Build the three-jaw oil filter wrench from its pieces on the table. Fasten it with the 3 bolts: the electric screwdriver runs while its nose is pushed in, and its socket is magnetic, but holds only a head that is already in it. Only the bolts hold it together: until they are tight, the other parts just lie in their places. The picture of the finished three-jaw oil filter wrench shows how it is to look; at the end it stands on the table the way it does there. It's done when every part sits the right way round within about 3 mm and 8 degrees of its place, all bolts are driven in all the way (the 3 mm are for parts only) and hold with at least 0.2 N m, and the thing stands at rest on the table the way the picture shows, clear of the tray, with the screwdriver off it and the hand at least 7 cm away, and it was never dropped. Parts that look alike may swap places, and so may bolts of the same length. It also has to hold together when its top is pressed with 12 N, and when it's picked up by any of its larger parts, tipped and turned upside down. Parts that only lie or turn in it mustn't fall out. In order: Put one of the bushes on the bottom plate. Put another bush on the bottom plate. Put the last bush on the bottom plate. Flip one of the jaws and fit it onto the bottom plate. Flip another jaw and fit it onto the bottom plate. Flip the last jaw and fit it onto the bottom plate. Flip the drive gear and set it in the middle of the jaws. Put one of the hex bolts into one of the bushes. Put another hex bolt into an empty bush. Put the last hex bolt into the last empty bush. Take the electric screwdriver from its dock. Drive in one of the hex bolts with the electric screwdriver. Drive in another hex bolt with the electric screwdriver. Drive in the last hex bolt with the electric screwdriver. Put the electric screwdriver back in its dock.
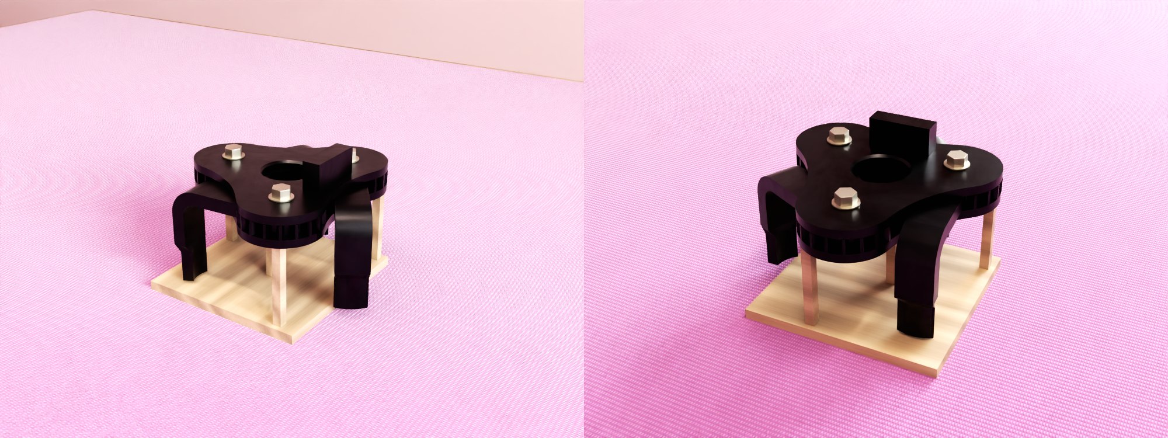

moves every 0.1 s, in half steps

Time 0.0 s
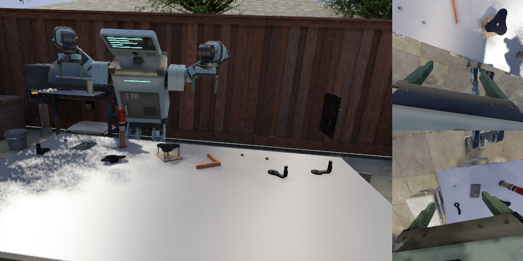C516 R322538632500600500600500499110e281487698 L514547611500600500400500501110e542498682

hold
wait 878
L504500500
L512500497498498502500
L524502496496494502500
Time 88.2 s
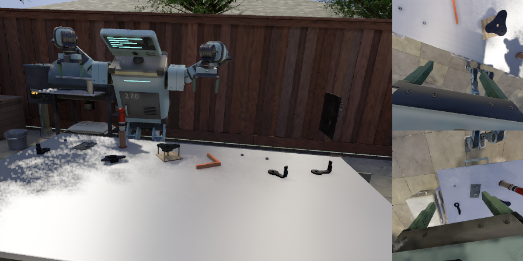C516 R322538632500600500600500499110e281487698 L516547610499600499400499500110e543499682

L536504495494492503500e509512515
L546508494494492505500
L558510493493490507500e516524521
L568516494493488507500
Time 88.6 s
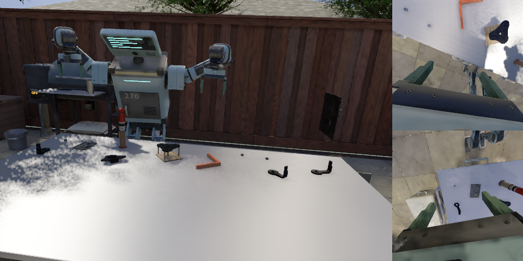C516 R322538632500600500600500499110e281487698 L527549609495600493400495493110e545503686

L576522495491486507500e520538522
L584530495491486507500
L586540496491486509500e520550520
L586552498493486509500
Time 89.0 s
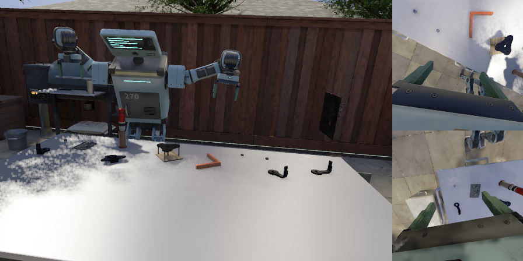C516 R322538632500600500600500499110e281488698 L545557608489598486402487483110e550513691

L586562500495486507500
L580574499497488506500
L572584498499490506500e514564499
L564592496499494506500e511570491
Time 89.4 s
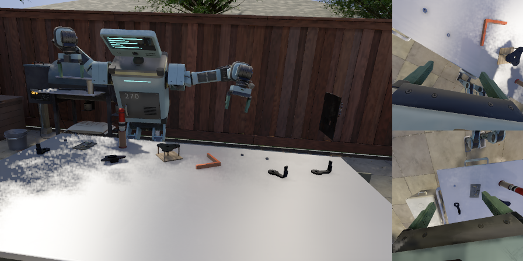C516 R322538632500600500600500499110e281487698 L562573608485597483405481476110e554527692

L553598491500498504500
L541602488502500502500
L531600485504502500500e499562468
Re498492500 L520598480506506499500e496560460
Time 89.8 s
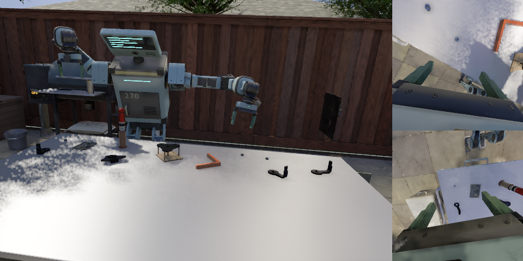C516 R322538633500600500600500499110e281487698 L570595605483597485405479476110e555541687

L512592475506508497500
L505592467507512493500e487548445
L501574466507514491500
L499562470507514491500e486526451
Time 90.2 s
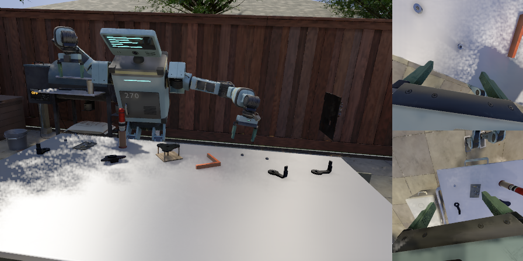C516 R322538632500600500600500499110e281487698 L571613599485599492403484484110e552551676

L495554470507514489500
L497538468505514488500e484512455
L498530472505514490500
L500522472505512490500e484504461
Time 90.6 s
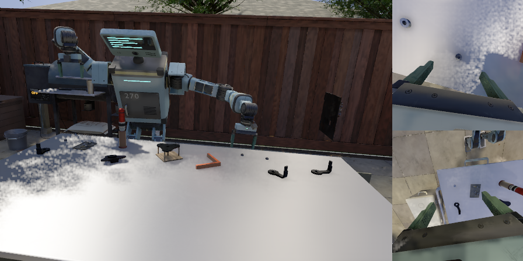C516 R322538632500600500600500499110e281487698 L570621592492600497401492494110e548555666

L500518476505512490500
L500508480503510490500
L501506484501508492500e490496481
L501504490
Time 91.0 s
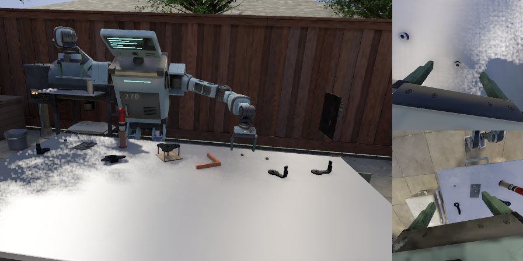C516 R322538633500600500600500499110e282488698 L570623588499600499400499500110e546555660

L501502494500502498500
L500502498
hold
hold
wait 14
